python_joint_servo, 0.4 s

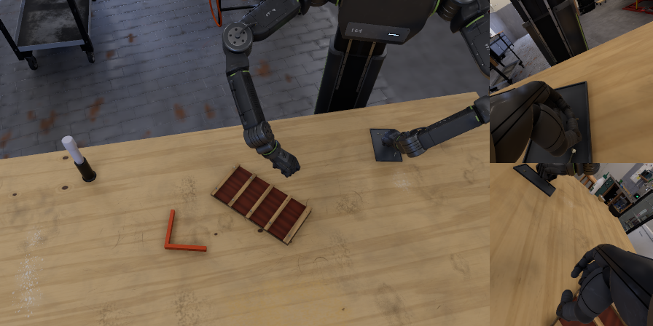R joints 69 50 -99 77 123 -46 -78, 511 -226 77, 0 0 -100, 12 99 0, 12, tips 14 22 90, 14 56 92, 5 36 62, -8 34 55, -18 33 50. L joints 70 36 -121 95 -70 63 86, 290 163 10, -15 22 -96, 84 55 0, 0, tips 15 -34 89, 16 -45 91, 6 -38 55, -8 -36 49, -18 -34 44. Torso joints 776. Base. Camera 1233 -249 1200, -54 -9 -84, -17 99 1
right.servo_j([1.204, 0.873, -1.731, 1.345, 2.142, -0.806, -1.360])
right.gripper.move(0.012)
right.move_thumb(0.014, 0.022, 0.090)
right.move_index(0.014, 0.056, 0.092)
right.move_middle(0.005, 0.036, 0.062)
right.move_ring(-0.008, 0.034, 0.055)
right.move_little(-0.018, 0.033, 0.050)
left.servo_j([1.217, 0.620, -2.111, 1.652, -1.215, 1.094, 1.493])
left.gripper.move(0.000)
left.move_thumb(0.015, -0.034, 0.089)
left.move_index(0.016, -0.045, 0.091)
left.move_middle(0.006, -0.038, 0.055)
left.move_ring(-0.008, -0.036, 0.049)
left.move_little(-0.018, -0.034, 0.044)
torso.move(0.776)
base.move(0.000, 0.000, 0.000)

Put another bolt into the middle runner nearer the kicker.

right.move_index(0.015, 0.057, 0.092)
left.servo_j([1.259, 0.649, -2.106, 1.715, -1.212, 1.114, 1.526])
left.move_thumb(0.015, -0.035, 0.088)
left.move_index(0.016, -0.044, 0.090)
left.move_middle(0.006, -0.037, 0.055)
left.move_ring(-0.008, -0.035, 0.050)
left.move_little(-0.017, -0.034, 0.045)
